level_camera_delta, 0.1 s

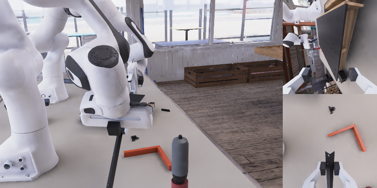R -78 343 712, 4 88 47, 99 2 -13, 16. L -69 386 1316, -22 35 -91, 5 94 35, 76. Camera 486, -1 31 95, 100 4 0

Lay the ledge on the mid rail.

R514478543517492496495 L502473508500500500500
